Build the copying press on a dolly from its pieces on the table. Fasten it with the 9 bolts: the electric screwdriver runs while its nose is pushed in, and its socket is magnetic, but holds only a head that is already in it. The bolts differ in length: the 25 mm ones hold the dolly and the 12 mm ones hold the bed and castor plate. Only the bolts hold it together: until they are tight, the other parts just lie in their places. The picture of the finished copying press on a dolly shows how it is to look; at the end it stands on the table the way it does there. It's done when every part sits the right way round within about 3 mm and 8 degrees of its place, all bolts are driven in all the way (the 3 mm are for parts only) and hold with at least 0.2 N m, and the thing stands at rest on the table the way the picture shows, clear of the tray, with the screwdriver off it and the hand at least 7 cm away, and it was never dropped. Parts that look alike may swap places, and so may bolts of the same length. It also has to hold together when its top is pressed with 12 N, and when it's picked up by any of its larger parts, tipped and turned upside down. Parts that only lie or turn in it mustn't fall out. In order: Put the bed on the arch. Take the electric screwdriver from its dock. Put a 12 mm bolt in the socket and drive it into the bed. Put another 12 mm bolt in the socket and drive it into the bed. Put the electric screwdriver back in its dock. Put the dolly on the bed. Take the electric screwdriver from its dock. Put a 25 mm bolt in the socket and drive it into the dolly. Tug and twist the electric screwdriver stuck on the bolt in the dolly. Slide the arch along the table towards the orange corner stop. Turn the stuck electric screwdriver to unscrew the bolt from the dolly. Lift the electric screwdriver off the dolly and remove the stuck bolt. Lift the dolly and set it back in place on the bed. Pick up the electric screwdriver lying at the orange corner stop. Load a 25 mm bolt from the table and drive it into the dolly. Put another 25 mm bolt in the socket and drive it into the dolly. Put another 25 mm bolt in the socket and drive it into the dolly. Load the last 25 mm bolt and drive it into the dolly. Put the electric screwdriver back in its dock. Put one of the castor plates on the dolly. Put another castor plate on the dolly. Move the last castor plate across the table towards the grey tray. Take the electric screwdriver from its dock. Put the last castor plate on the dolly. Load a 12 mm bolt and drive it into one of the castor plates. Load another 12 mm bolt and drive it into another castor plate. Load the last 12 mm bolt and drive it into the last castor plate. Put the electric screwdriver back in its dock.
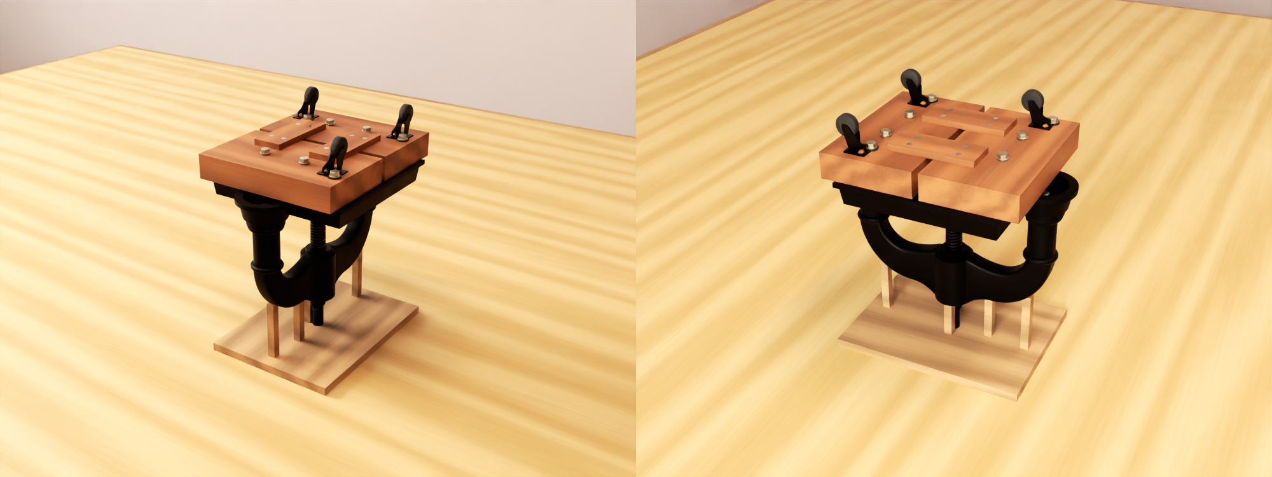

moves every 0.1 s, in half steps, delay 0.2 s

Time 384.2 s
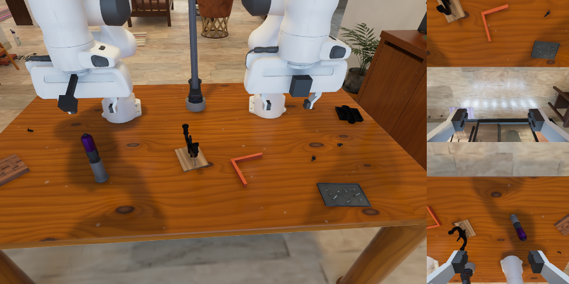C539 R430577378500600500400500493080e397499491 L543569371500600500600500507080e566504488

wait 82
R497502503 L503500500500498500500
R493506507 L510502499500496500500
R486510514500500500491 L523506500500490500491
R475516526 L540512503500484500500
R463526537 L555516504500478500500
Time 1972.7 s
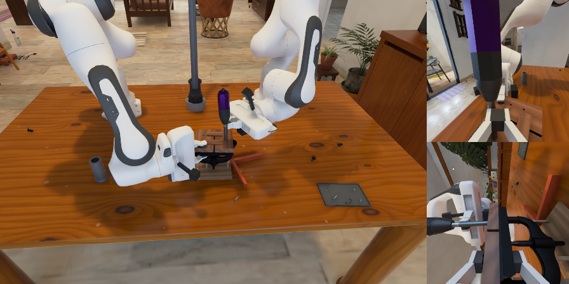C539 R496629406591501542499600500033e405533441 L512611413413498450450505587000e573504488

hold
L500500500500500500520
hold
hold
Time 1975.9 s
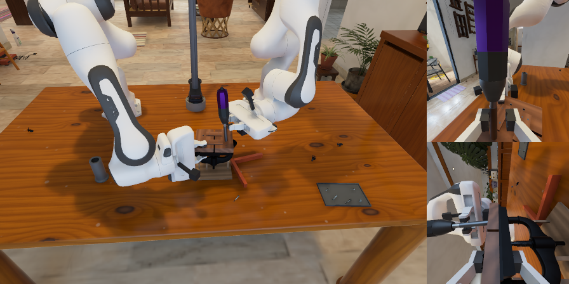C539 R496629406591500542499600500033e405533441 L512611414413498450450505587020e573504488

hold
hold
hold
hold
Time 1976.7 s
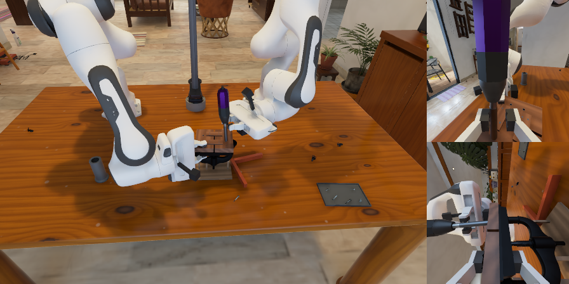C539 R496629406591500542499600500033e405533441 L512611414413498450450505587020e573504488

hold
hold
hold
hold
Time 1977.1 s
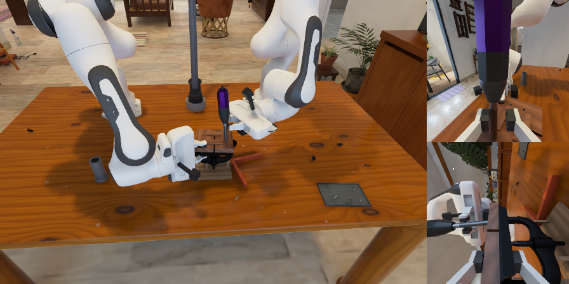C539 R496629406591500542499600500033e405533441 L512611414413498450450505587020e573504488

hold
hold
hold
hold
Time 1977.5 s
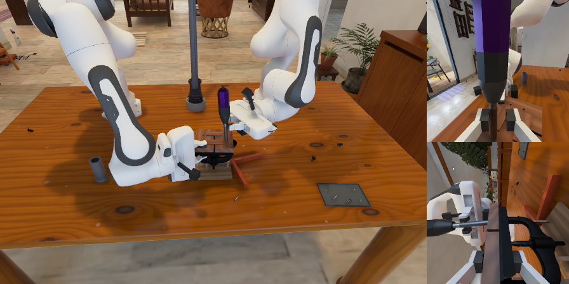C539 R496629406591500542499600500033e405533441 L512611413413498450450505587020e573504488

hold
hold
hold
hold
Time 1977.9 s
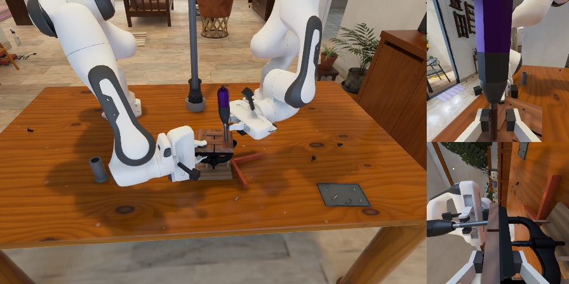C539 R496629406591500542499600500033e405533441 L512611414413498450450505587020e573504488

hold
hold
hold
hold
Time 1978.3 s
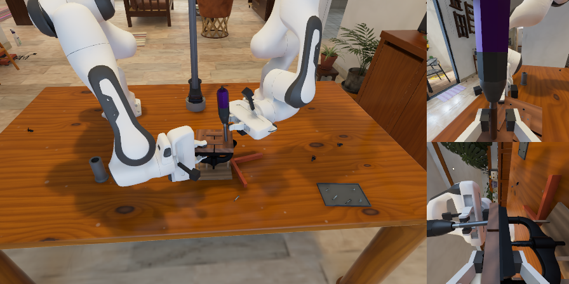C539 R496629406591500542499600500033e405533441 L512611414413498450450505587020e573504488

hold
hold
hold
hold
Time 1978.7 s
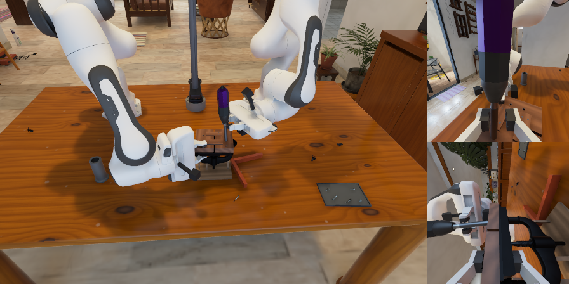C539 R496629406591500542499600500034e405533441 L512611414413498450450505587020e573504488

hold
L500500500500500500512
L501500501
L503500503
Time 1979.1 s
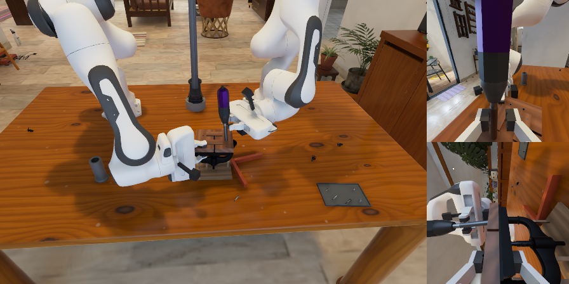C539 R496629406591500542499600500033e405533441 L512611414413498450450505587020e573504488

L503500503
L503500503
hold
hold
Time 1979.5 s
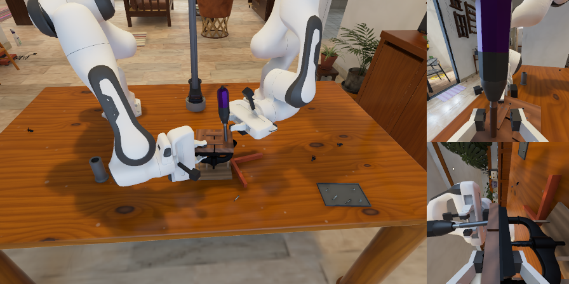C539 R496629406591500542499600500033e405533441 L512611414413498450450505587032e573503489

hold
hold
hold
hold
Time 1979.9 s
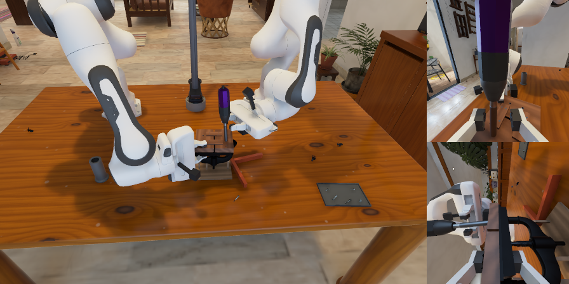C539 R496629406591500542499600500033e405533441 L513611414413498450450505587032e573503489

hold
hold
hold
hold
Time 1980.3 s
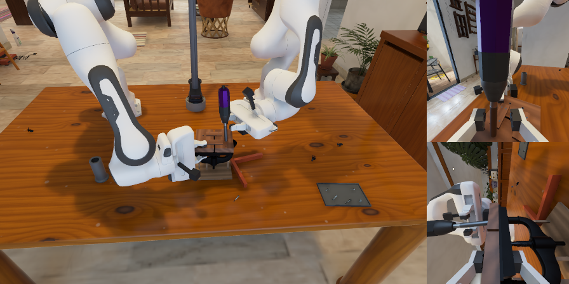C539 R496629406591500542499600500033e405533441 L512611414413498450450505587032e573503489

hold
hold
hold
hold
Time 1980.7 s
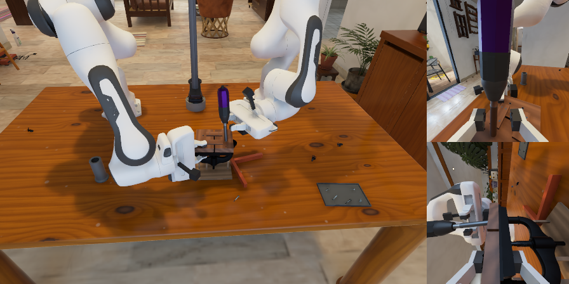C539 R496629406591500542499600500033e405533441 L512611414413498450450505587032e573503489

hold
hold
hold
hold
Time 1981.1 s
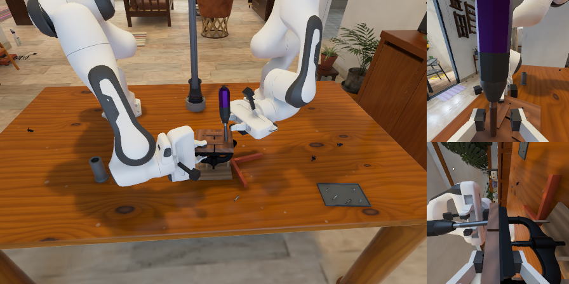C539 R496629406591500542499600500033e405533441 L512611414413498450450505587032e573503489

hold
hold
hold
hold
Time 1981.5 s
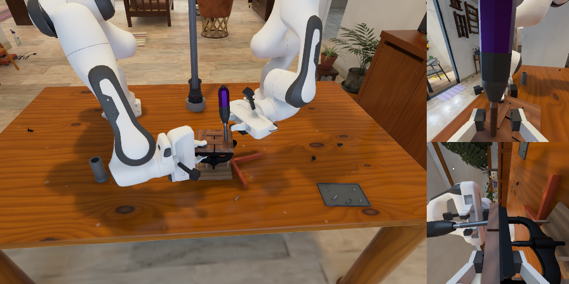C539 R496629406591500542499600500034e405533441 L512611414413498450450505587032e573503489

hold
hold
hold
hold
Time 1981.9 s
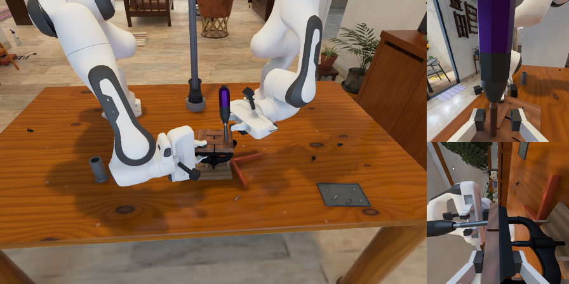C539 R496629406591500542499600500033e405533441 L512611414413498450450505587032e573503489

hold
hold
hold
hold
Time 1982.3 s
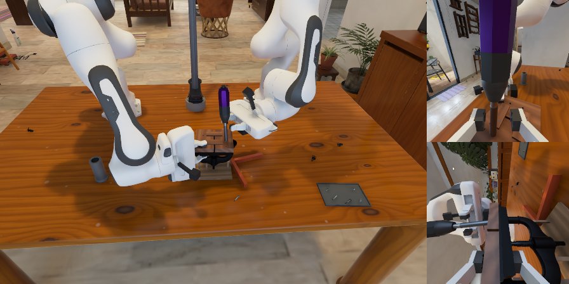C539 R496629406591500542499600500033e405533441 L512611414413498450450505587032e573503489

hold
hold
hold
hold
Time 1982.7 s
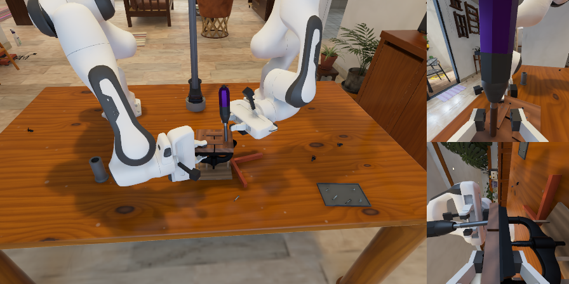C539 R496629406591500542499600500033e405533441 L512611414413498450450505587032e573503489

hold
L500500497501500499500
L500500497503500494500
L501500496503502489500
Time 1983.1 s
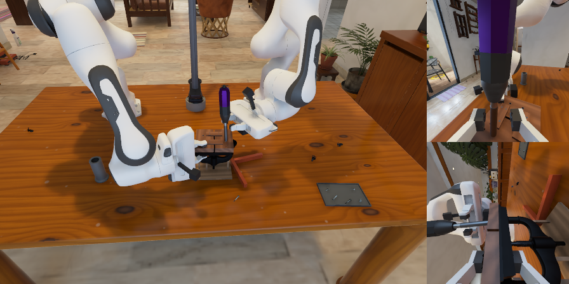C539 R496629406591500542499600500033e405533441 L513611414413499450450505587032e572503489

L500500494503506483500
L499498493504514484500
L499498493504524490500
L503500494503530494500
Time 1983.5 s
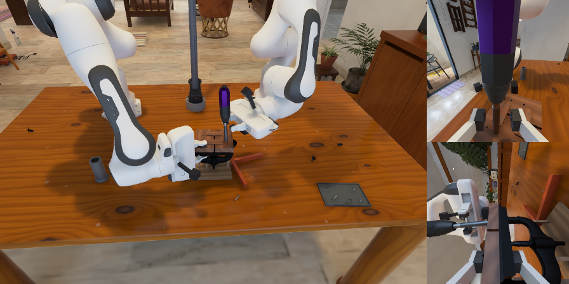C539 R496629406591500542499600500033e405533441 L512611413412507453454508588032e571502492

L503500497503534497500
L501500499503536497500
L501500496503536497500
L500500497503536497500
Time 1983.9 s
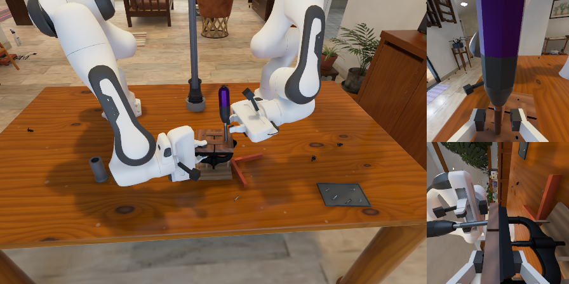C539 R496629406591500542499600500033e405533441 L513611412403512478479507598032e574504487

L500500497504536499500
L500500497503536500500
L499502499503536500500
L500500500503536497500
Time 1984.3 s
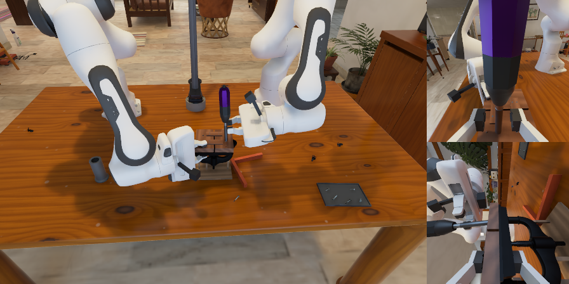C539 R496629406591500542499600500033e405533441 L513611412401514506506504600032e579508480

L500500500503534497500
L500498497503534500500
L497500497503536500500
L499500496503536497500e514534460
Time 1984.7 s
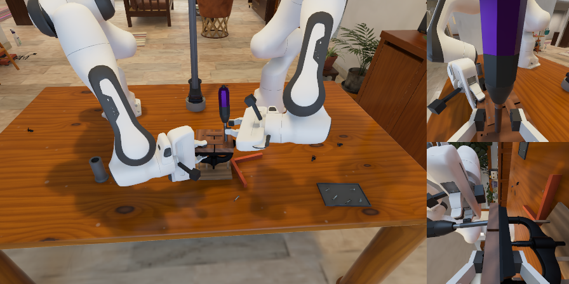C539 R496629406591500542499600500033e405533441 L513611412405515528529502596032e581512474

L497498497504536499500
L499498499503536500500
L499500499503536500500
L499502499504536499500
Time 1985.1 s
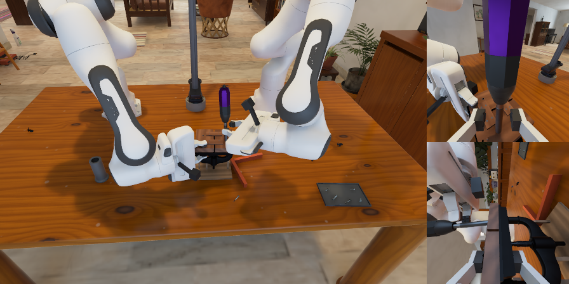C539 R496629406591500542499600500034e405533441 L513611411417515553554499584032e583519466

L499502499504536499500
L496500499503536500500
L497500497501534499500
L497500500501530499500
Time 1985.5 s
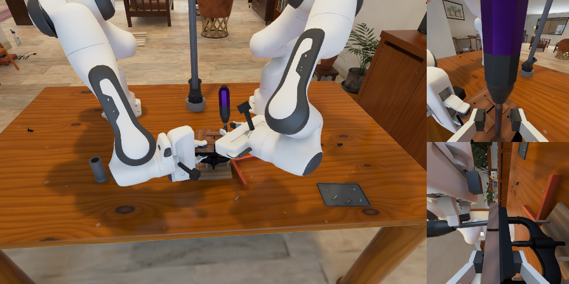C539 R496629406591501542499600500034e405533441 L512611411434514574575496567032e582527457

L497500500503520500500
L497502500503512500500
hold
hold
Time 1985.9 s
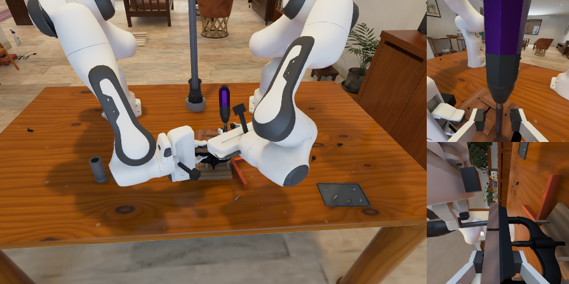C539 R497629406591501542499600500034e405533441 L512611410450514585586495551032e579534452

hold
hold
hold
hold
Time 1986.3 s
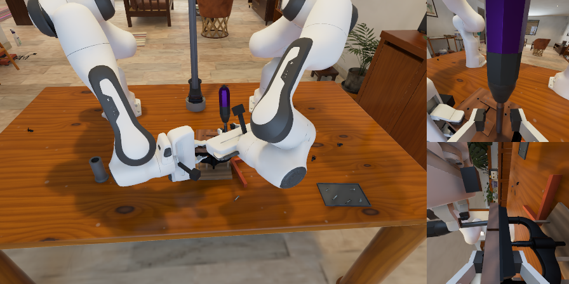C539 R497629406591500542499600500034e405533441 L512611410451514586586495550032e579535451

hold
hold
hold
hold
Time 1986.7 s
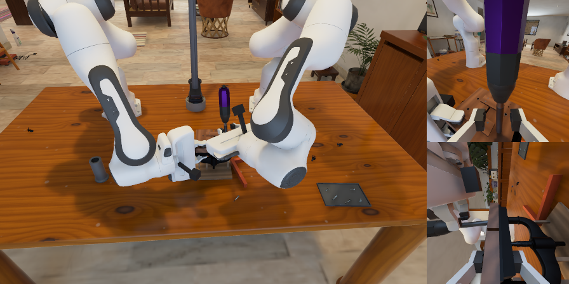C539 R497629406591500542499600500034e405533441 L512611410451514586586495550032e579535451

hold
hold
hold
hold
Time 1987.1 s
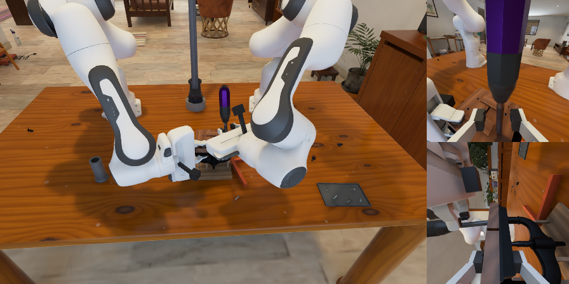C539 R497629406591500542500600500033e405533441 L512611410451514586586495550032e579535451

hold
hold
hold
hold
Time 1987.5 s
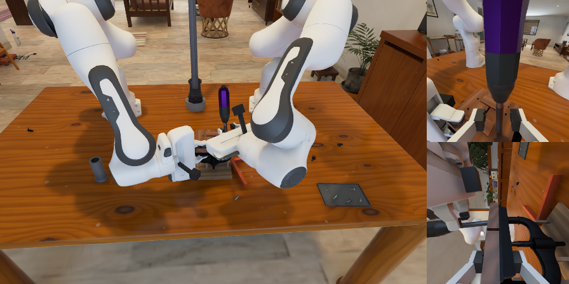C539 R497629406591500542499600500033e405533441 L512611410451514586586495550032e579535451

hold
hold
hold
hold
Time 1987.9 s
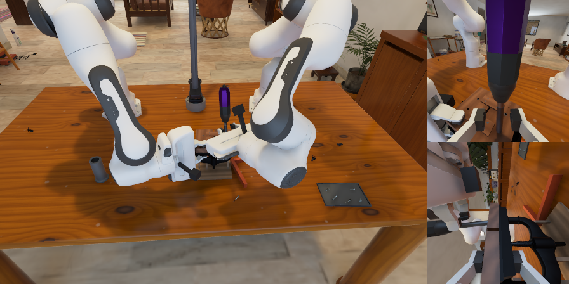C539 R497629406591500542500600500033e405533441 L512611410451514586586495550032e579535451

hold
hold
hold
hold
